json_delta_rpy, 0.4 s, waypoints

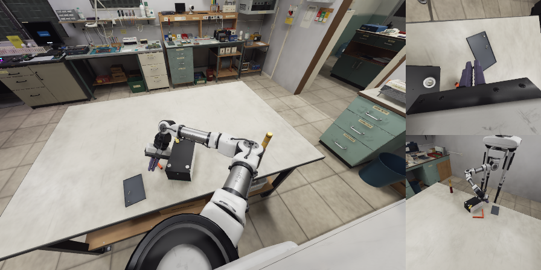R 652 115 115, -34 54 -77, 9 84 54, 6. Base. Head -17 47. Camera 247 -23 717, 66 -20 -73, -29 -96 0

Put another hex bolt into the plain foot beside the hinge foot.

{"arm": {"position": {"x": 34.9, "y": -49.8, "z": 15.0}, "rotation": {"roll": 4.3, "pitch": 18.1, "yaw": -21.6}, "grip": 0.00}, "head": {"pan": 0.1, "tilt": 0.0}}
